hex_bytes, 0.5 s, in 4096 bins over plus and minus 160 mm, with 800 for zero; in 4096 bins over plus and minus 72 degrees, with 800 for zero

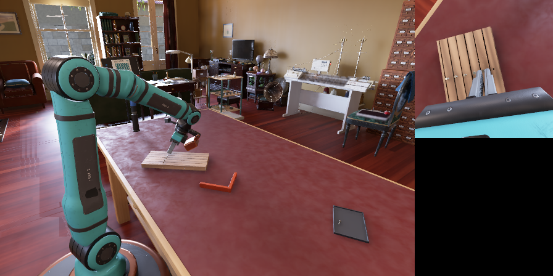R -191 530 1113, -48 88 6, 11 0 99, 6. Base. Camera 578, 0 38 92, 100 0 0

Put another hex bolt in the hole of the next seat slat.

7F7806823800800800F45800800800
